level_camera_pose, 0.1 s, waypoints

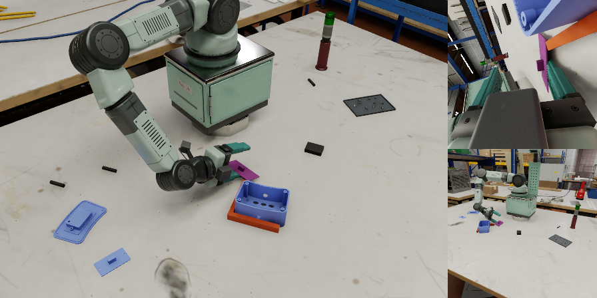R 43 762 847, 70 35 63, -26 94 -23, 75. Camera 816, 0 65 76, 100 0 0
R511690462570535563474594477075

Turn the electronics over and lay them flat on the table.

R509692460570540559469592474080
